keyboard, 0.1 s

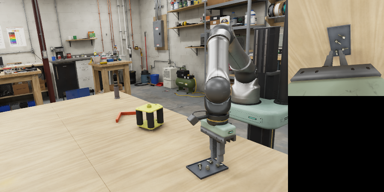R 212 381 635, 0 100 0, -38 0 92, 19. Base. Camera 426, -2 24 97, 100 7 0

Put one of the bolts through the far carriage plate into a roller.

> f1
